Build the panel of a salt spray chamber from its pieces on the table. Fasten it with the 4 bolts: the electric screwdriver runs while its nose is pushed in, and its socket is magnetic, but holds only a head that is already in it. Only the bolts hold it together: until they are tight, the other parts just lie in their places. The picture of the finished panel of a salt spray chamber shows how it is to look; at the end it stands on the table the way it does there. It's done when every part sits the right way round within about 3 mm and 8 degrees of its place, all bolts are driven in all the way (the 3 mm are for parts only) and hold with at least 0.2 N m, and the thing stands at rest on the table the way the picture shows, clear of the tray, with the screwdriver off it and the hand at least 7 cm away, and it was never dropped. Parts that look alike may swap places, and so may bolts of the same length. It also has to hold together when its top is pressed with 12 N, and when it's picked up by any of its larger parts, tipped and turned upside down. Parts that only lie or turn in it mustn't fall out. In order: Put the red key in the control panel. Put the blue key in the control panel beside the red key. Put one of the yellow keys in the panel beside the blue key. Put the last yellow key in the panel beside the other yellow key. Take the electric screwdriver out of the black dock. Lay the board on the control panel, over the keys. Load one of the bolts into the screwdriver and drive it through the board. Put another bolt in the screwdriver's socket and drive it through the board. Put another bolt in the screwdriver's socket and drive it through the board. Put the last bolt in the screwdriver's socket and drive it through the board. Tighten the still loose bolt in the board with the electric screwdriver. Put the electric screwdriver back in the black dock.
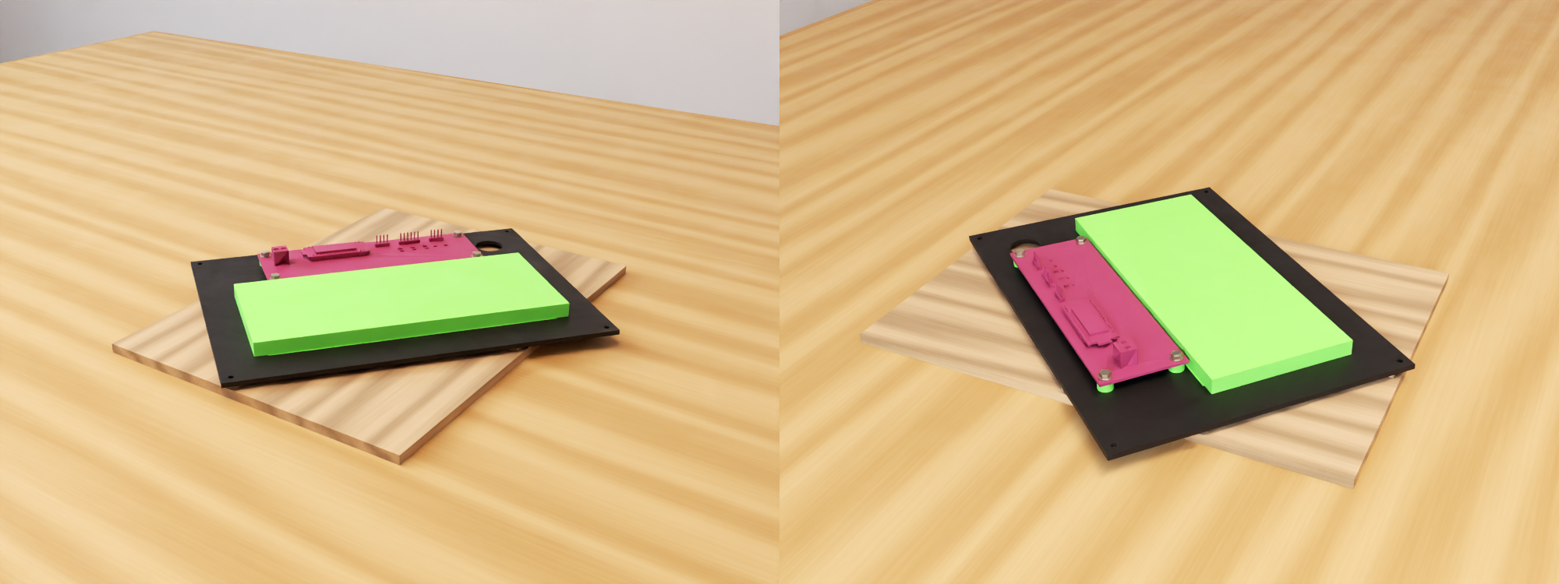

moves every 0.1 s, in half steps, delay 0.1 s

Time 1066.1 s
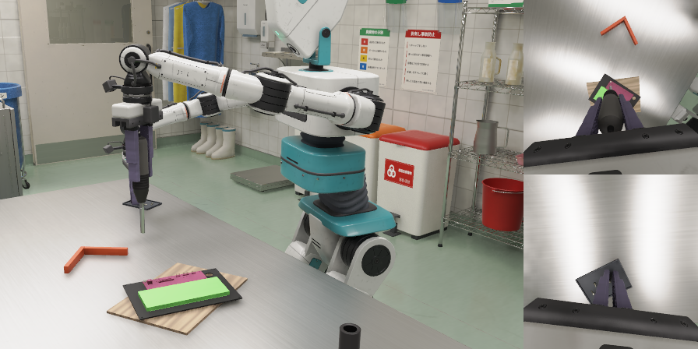C516 R389661723500600501458499591011e453577759 L431592564500600500539500592038e504543569

R500504500500500500496
hold
hold
hold
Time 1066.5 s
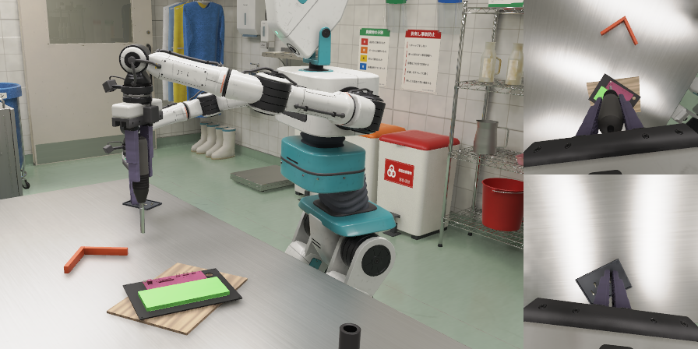C516 R389661723500600501458499591004e453577759 L431592564500600500539500592038e504543569

R502504501
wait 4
R502504501498500499495
hold
R502504501500500500500
